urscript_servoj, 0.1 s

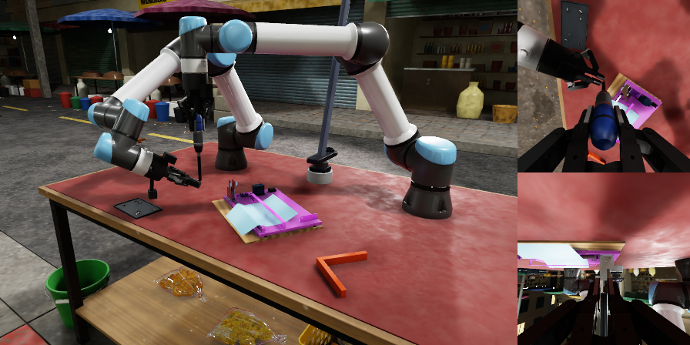R joints -1 36 85 64 65 15, 521 -192 103, -75 44 -50, -50 -86 0, 10. L joints 43 34 55 89 90 -45, 499 -179 289, 0 -1 -100, -100 -3 0, 29. Camera 1262 600 482, -77 -55 -31, -58 81 0
servoj([-0.0183, 0.6247, 1.4878, 1.1231, 1.1326, 0.2690]) # right
rq_move(225) # right
servoj([0.7544, 0.5875, 0.9542, 1.5508, 1.5630, -0.7847]) # left
rq_move(168) # left

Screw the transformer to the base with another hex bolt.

servoj([-0.0263, 0.6412, 1.4587, 1.1083, 1.1393, 0.2642]) # right
servoj([0.7543, 0.5850, 0.9429, 1.5371, 1.5629, -0.7848]) # left
rq_move(255) # left
